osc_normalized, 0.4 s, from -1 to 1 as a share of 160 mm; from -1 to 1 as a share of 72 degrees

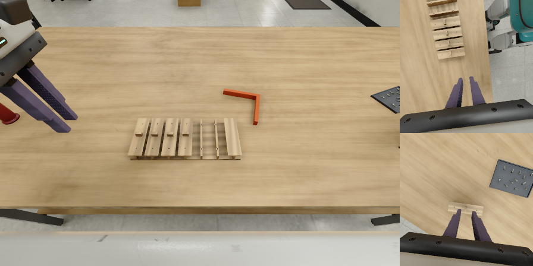R 402 -656 64, 1 1 -100, 47 -88 0, 32. L 350 270 168, 0 0 -100, -100 0 0, 21. Base. Camera 142 0 419, 58 0 -82, 0 -100 0

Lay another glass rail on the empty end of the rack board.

[-0.003, 0.006, -0.060, 0.000, 0.000, 0.000, 0.50, 0.000, 0.000, 0.000, 0.000, 0.000, 0.000, 0.67, 0.000, 0.000, 0.000]
